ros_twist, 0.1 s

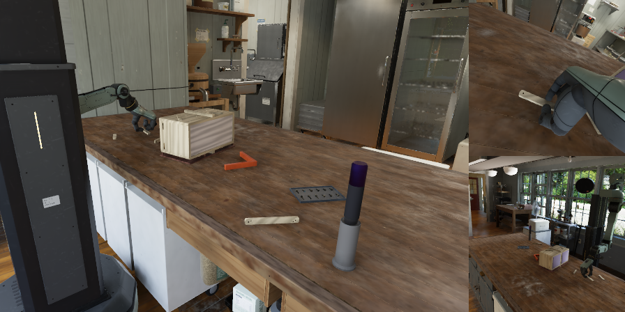R 232 -530 19, 25 -5 -97, -19 -98 0, 3, tips 22 39 128, 24 69 131, 8 54 75, -13 52 68. Base. Camera -1219 165 425, 70 -63 -32, -66 -75 2

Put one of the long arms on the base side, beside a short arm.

twist: {linear: {x: 0.000, y: 0.000, z: 0.000}, angular: {x: 0.00, y: 0.00, z: 0.00}}
gripper: {position: 0.000}
thumb: {thumb_x: 0.000, thumb_y: 0.000, thumb_z: 0.000}
index: {index_x: 0.000, index_y: 0.000, index_z: 0.000}
middle: {middle_x: 0.000, middle_y: 0.000, middle_z: 0.000}
ring: {ring_x: 0.000, ring_y: 0.000, ring_z: 0.000}
cmd_vel: {linear: {x: 0.000, y: 0.000}, angular: {z: 0.00}}
